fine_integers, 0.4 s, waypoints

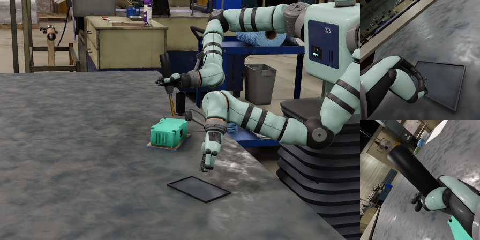R 578 -178 215, 74 67 6, 65 -69 -30, 0, tips 14 57 92, 19 39 103, 4 32 103. L 535 191 40, 24 0 -97, -13 -99 -3, 0, tips 15 -34 90, 16 -44 91, 6 -38 52. Base. Camera 944 1466 566, -25 -93 -27, -97 25 3
57770,-17790,21513,-17256,-3779,-16216,0,1440,5696,9180,1917,3885,10345,437,3191,10292,53508,19119,4027,-30935,2025,-3771,0,1478,-3398,8972,1583,-4448,9118,582,-3801,5244,0,0,0

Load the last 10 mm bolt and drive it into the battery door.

58505,-12073,18921,-16812,-658,-14574,0,1231,4701,9862,1809,3865,10271,529,3550,10484,49475,17479,4015,-30219,9024,-4080,56,1570,-3986,8656,1669,-3921,8742,583,-3804,5237,1,-6,0
